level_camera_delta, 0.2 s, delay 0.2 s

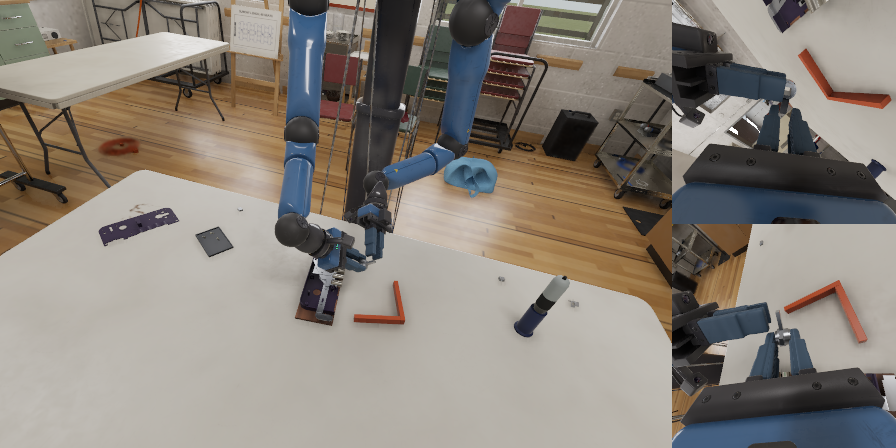R 112 609 583, 76 62 20, -5 36 -93, 20. L 149 586 601, -5 36 -93, 76 62 20, 17. Base. Camera 724, 5 64 77, 100 -8 0

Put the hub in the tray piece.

R500500500500500500494 L498504486500500499500
